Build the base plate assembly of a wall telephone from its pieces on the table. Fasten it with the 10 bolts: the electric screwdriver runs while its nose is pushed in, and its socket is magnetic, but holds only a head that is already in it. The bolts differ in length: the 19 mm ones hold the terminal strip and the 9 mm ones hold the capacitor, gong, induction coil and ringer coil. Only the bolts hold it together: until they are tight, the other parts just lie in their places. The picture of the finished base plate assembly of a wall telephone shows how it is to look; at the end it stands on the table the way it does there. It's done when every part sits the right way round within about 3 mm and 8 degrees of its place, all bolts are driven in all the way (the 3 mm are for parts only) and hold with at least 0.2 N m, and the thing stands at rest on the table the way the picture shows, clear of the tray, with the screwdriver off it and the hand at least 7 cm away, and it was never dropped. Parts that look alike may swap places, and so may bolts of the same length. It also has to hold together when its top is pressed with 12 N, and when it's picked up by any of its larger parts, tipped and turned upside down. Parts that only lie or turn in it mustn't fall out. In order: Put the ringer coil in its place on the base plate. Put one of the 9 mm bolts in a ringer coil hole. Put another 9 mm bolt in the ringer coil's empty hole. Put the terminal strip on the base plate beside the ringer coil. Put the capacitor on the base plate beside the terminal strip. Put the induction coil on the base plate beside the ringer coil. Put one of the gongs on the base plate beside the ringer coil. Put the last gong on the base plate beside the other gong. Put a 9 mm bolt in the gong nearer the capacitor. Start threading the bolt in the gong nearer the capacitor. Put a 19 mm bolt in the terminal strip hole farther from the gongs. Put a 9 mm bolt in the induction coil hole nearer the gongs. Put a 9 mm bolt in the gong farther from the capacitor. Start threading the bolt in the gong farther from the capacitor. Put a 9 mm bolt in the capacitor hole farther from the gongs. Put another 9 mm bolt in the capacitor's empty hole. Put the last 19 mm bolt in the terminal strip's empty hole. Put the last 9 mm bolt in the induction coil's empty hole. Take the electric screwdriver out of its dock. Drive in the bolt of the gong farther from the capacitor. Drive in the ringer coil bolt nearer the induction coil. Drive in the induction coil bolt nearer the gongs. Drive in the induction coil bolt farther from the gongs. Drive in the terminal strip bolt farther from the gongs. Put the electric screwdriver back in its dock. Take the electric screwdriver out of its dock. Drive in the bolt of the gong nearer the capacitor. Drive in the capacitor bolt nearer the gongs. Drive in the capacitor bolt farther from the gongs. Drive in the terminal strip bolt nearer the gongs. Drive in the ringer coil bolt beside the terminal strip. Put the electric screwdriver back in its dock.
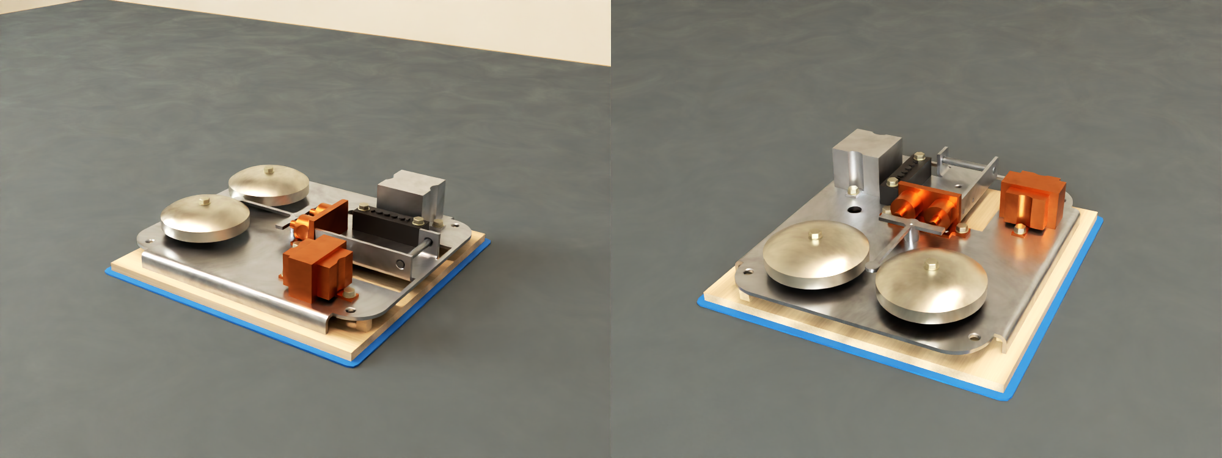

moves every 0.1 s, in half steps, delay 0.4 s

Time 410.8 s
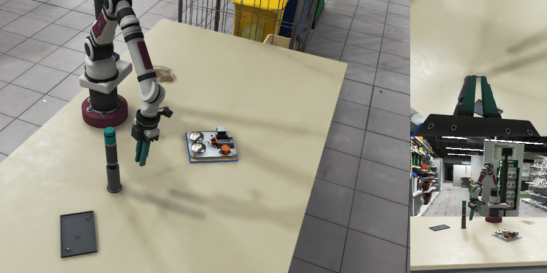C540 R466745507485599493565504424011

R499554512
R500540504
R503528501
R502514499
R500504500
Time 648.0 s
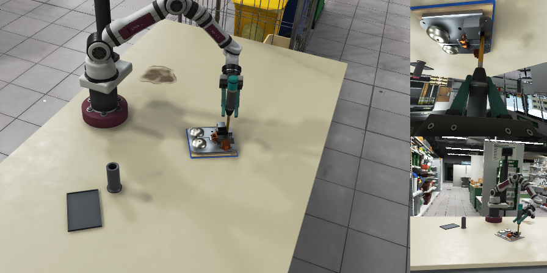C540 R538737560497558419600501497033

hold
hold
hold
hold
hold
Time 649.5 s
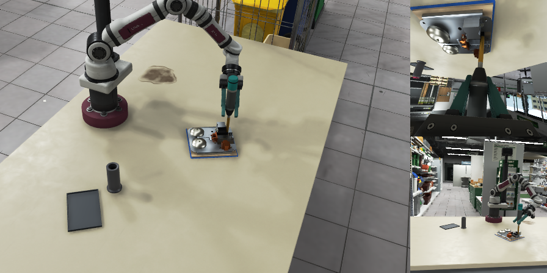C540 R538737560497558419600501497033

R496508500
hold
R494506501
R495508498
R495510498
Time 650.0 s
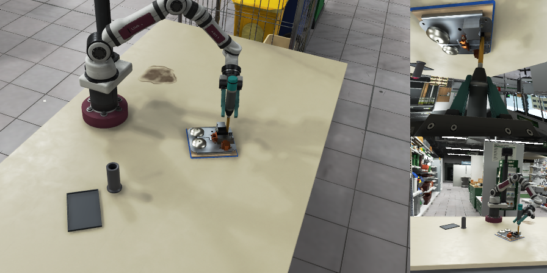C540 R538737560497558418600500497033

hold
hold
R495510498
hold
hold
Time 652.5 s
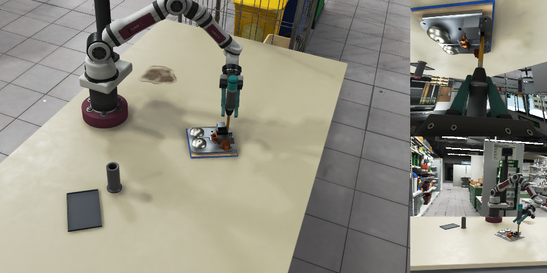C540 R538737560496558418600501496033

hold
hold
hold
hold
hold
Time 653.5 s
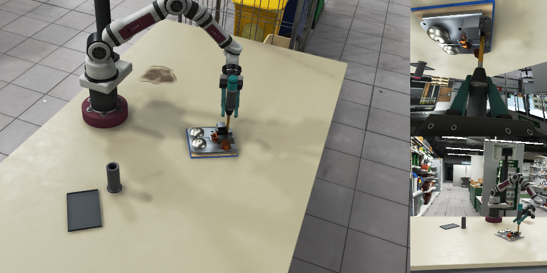C540 R538737560496558419600501496033

hold
hold
hold
hold
hold
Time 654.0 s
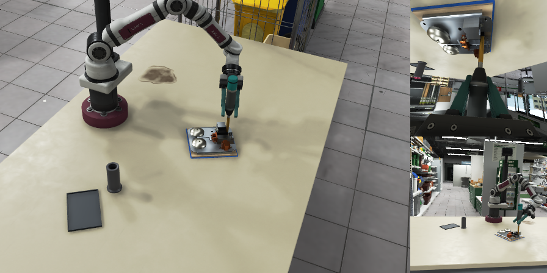C540 R538737560496558419600501496033

hold
hold
hold
hold
hold
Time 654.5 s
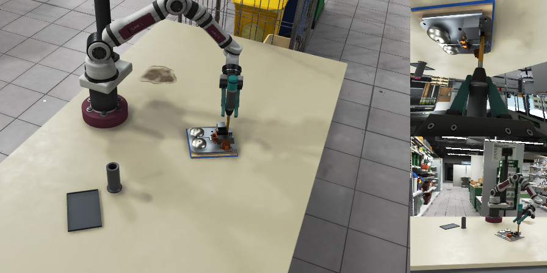C540 R538737560496558419600501496033

hold
hold
hold
hold
hold
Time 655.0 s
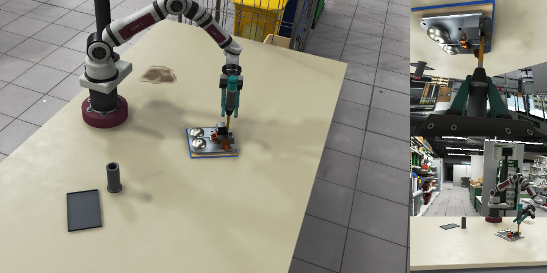C540 R538737560496558419600501496033

hold
hold
hold
hold
hold
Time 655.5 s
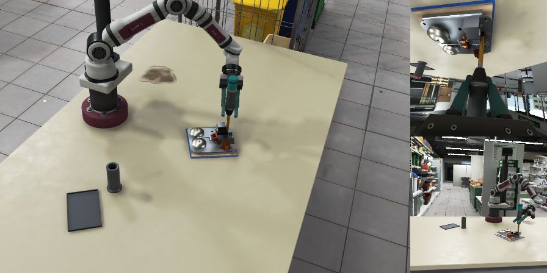C540 R538737560496558419600501496033

hold
hold
hold
hold
R496502500
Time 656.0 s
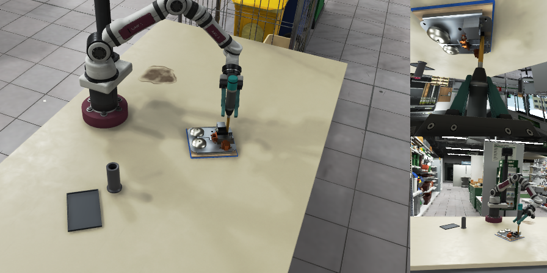C540 R538737560496558419600501496033

R491504500
hold
R491506500
R493508499
R493508499
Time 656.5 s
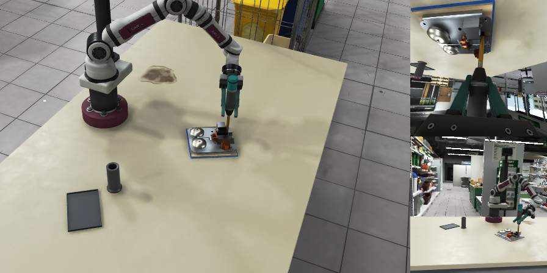C540 R538737560496558419600500496033

R493508499
hold
R491508500
R494510501
R494510501
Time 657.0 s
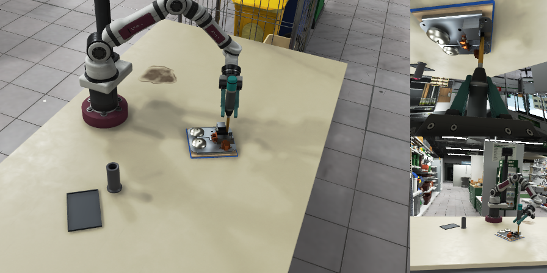C540 R538737559497558419600500496033

R493510499
R500498500500500500500
hold
hold
hold
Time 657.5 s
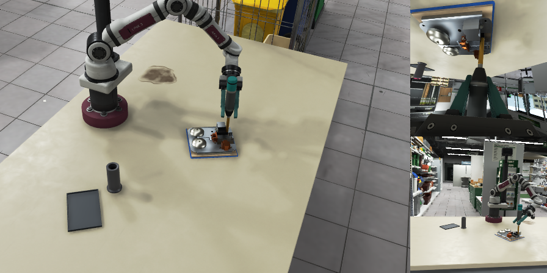C540 R538738560497558418600500496033

hold
hold
hold
hold
hold
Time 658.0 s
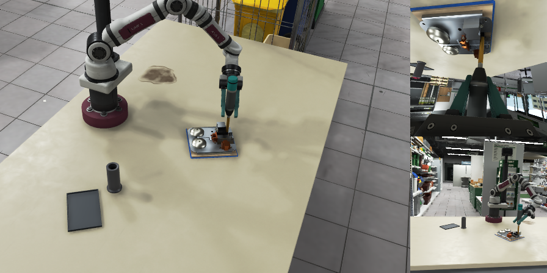C540 R538737560497558418600501497033

R498504501
R498506501
R499508503500502500500
R498504501
R498500501
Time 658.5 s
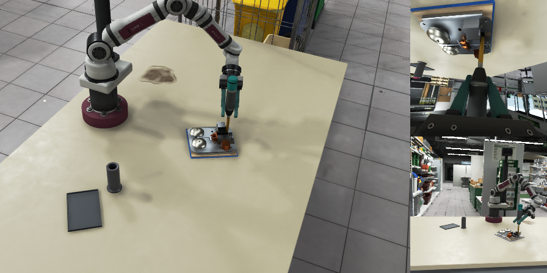C540 R538737560496558419600501496033

R498498501502500499500
R498496501
hold
hold
hold
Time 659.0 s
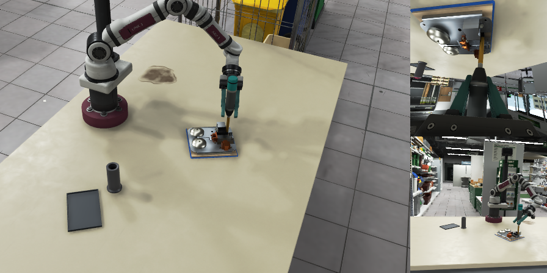C540 R538737560496558418600501496033

hold
hold
hold
hold
hold
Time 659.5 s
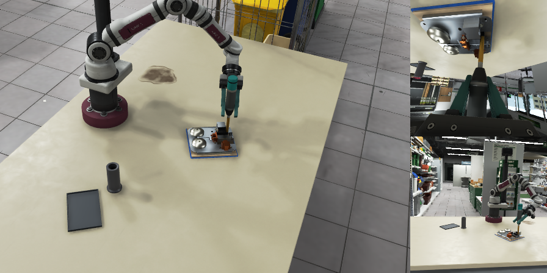C540 R538737560496558418600501496033

hold
hold
hold
hold
hold
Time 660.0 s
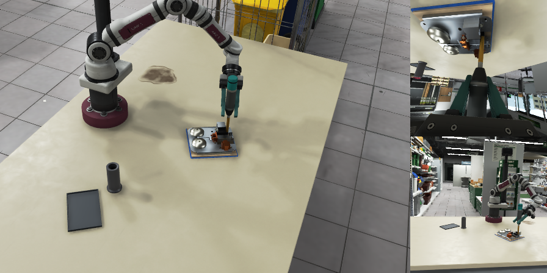C540 R538737560496558418600501495033

hold
hold
hold
hold
hold
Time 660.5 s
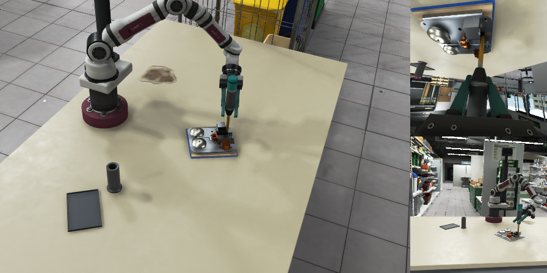C540 R538737560496558419600501496033

hold
hold
hold
hold
hold
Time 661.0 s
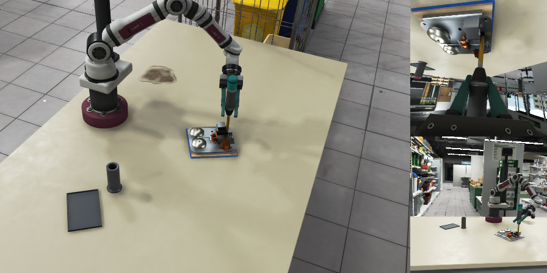C540 R538737560496558418600501495033

hold
hold
hold
hold
hold
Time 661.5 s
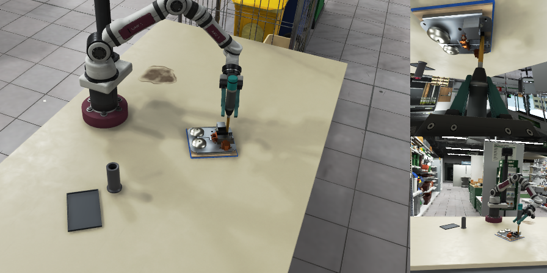C540 R538737560496558419600501496033

hold
hold
hold
hold
hold
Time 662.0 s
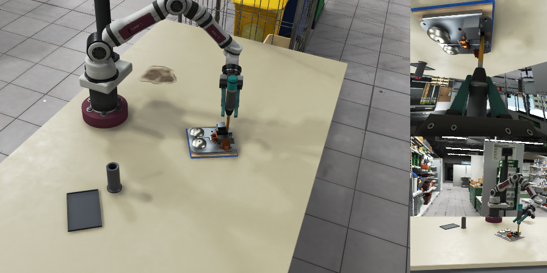C540 R538737560496558419600501496033

hold
hold
hold
hold
hold
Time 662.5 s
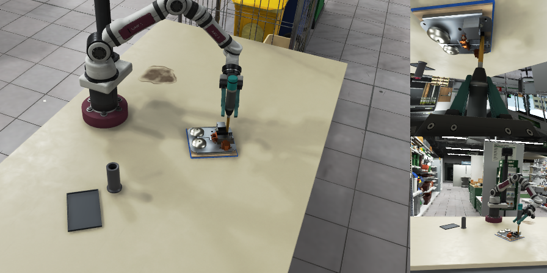C540 R538737560496558419600501496033

hold
hold
hold
hold
hold
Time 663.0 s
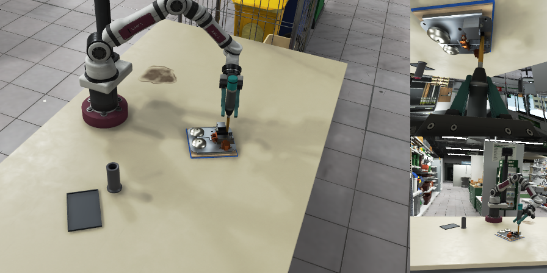C540 R538737560496558419600501496033

hold
hold
hold
hold
hold
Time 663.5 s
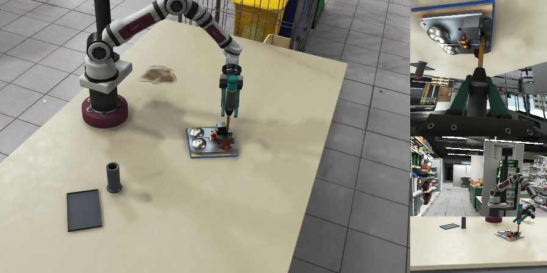C540 R538737560496558419600501496033

hold
hold
hold
hold
hold
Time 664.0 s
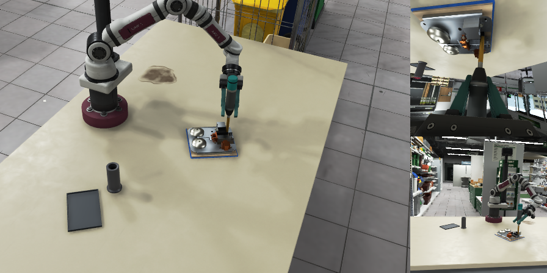C540 R538737560496558419600501496033

hold
hold
hold
hold
hold
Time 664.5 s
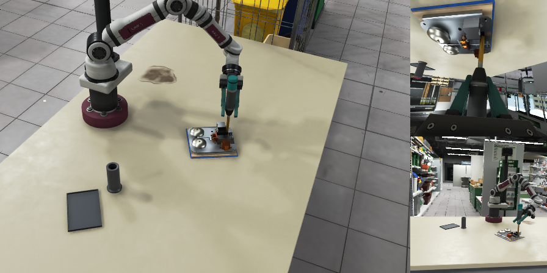C540 R538737560496558419600501496033

hold
hold
hold
hold
hold
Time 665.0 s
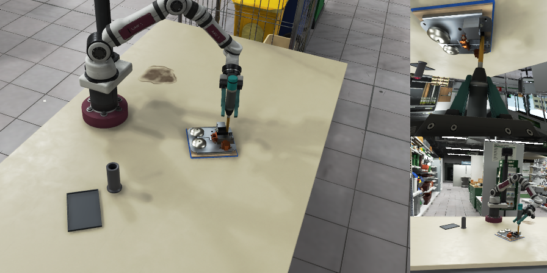C540 R538737560496558419600501496033

hold
hold
hold
hold
hold
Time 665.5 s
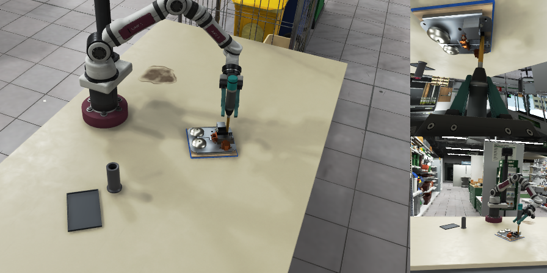C540 R538737560496558419600501496033

hold
hold
hold
hold
hold
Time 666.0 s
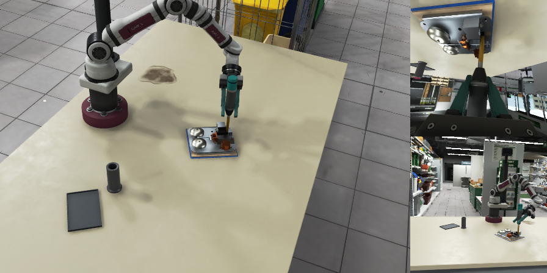C540 R538737560496558419600500496033

hold
hold
hold
hold
hold
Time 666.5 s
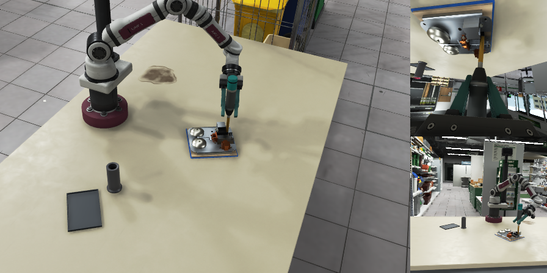C540 R538737560496558418600500495033

hold
hold
hold
hold
hold
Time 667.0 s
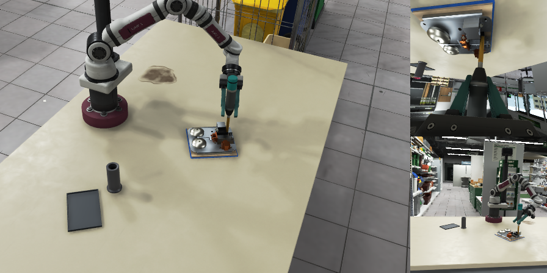C540 R538737560496558419600500496033

hold
hold
hold
hold
hold
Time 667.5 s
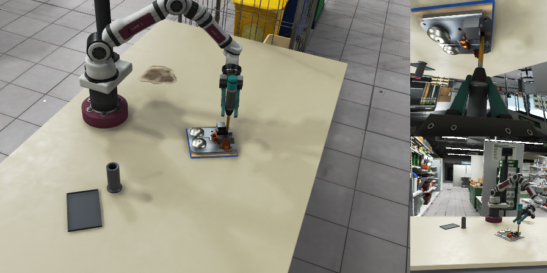C540 R538737560496558419600500495033

hold
hold
hold
hold
hold
